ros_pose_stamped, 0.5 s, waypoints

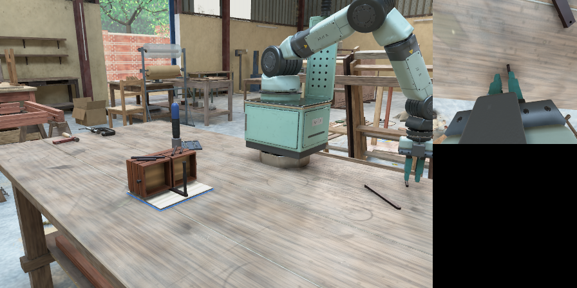R -62 432 29, 0 0 -100, 33 -95 0, 18. Camera 1030 668 389, -68 -69 -26, -71 70 -1
pose: {position: {x: -0.0617, y: 0.4325, z: 0.0290}, orientation: {x: 0.986, y: 0.165, z: -0.002, w: 0.002}}
gripper: {position: 0.0178}

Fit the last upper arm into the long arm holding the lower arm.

pose: {position: {x: -0.0611, y: 0.4316, z: 0.0236}, orientation: {x: 0.986, y: 0.164, z: -0.002, w: 0.002}}
